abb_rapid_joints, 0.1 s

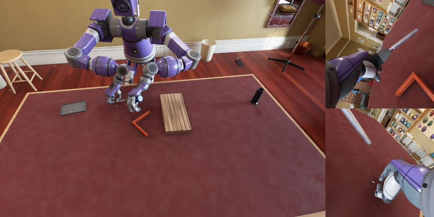R joints 112 19 -101 110 51 -108 137, 473 -46 20, -1 0 -100, 71 -71 0, 2, tips 17 35 106, 18 60 108, 6 43 74, -10 40 66. L joints 97 51 -68 112 32 -52 17, 629 148 143, 54 18 -82, -66 69 -29, 0, tips 19 -68 114, 22 -74 125, 5 -42 121, -13 -61 121. Torso joints 333. Base. Camera 1212 335 789, -68 -6 -73, -11 99 2
T_ROB_R: MoveAbsJ [111.6,18.7,-100.9,110.1,50.6,-108.3,136.6], vmax, fine, tool0;
T_ROB_R: g_MoveTo 1.9;
T_ROB_R: Set_thumb [17.4,34.5,106.4];
T_ROB_R: Set_index [18.3,59.6,107.7];
T_ROB_R: Set_middle [6.4,43.2,74.0];
T_ROB_R: Set_ring [-9.8,40.4,65.7];
T_ROB_L: MoveAbsJ [96.6,51.4,-67.5,112.1,31.9,-51.8,17.3], vmax, fine, tool0;
T_ROB_L: g_MoveTo 0.0;
T_ROB_L: Set_thumb [19.0,-68.0,114.5];
T_ROB_L: Set_index [22.1,-73.6,124.9];
T_ROB_L: Set_middle [5.0,-41.9,121.0];
T_ROB_L: Set_ring [-12.6,-61.3,121.3];
Set_torso [332.7];
Set_base [0.0,0.0,0.0];

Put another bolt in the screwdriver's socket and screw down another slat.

T_ROB_R: MoveAbsJ [111.8,17.9,-102.5,107.2,49.6,-104.9,134.4], vmax, fine, tool0;
T_ROB_R: g_MoveTo 2.0;
T_ROB_R: Set_thumb [17.5,34.9,106.4];
T_ROB_R: Set_index [18.2,59.0,107.6];
T_ROB_R: Set_middle [6.3,43.5,73.6];
T_ROB_R: Set_ring [-9.8,40.4,65.8];
T_ROB_L: MoveAbsJ [96.5,51.4,-67.5,112.0,32.0,-51.6,17.3], vmax, fine, tool0;
T_ROB_L: Set_thumb [21.6,-88.2,99.2];
T_ROB_L: Set_index [20.9,-63.2,122.9];
T_ROB_L: Set_middle [5.0,-36.2,118.0];
Set_torso [334.8];
Set_base [0.0,0.1,0.0];
